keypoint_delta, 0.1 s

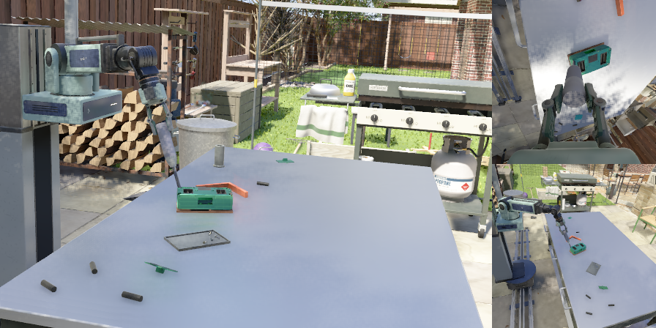R -243 321 1811, 32 92 -21, 94 -33 -3, 37. Base. Camera 555, 1 23 97, 100 -5 0

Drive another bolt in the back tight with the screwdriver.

R509491494524491505458517507 B500500500
